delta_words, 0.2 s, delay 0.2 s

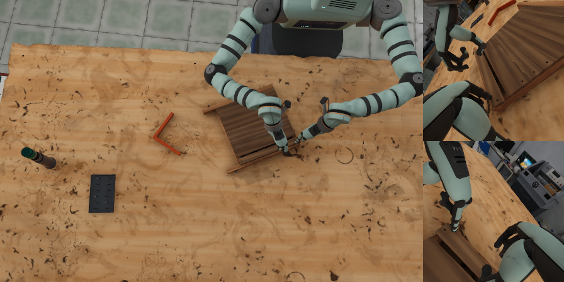R 264 1379 348, 5 100 3, 39 1 -92, 20, tips 14 16 90, 14 63 91, 5 37 62. L 382 1409 386, 12 99 7, 84 -14 53, 60, tips 13 11 103, 13 -88 104, 5 -36 62. Base. Camera 1466, 1 97 25, 100 -1 0

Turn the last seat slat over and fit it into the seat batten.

R right 0 open 1t500500500i500500500m500500500 L right 1 down 4 near 2 open 1t500500500i500500500m500499500
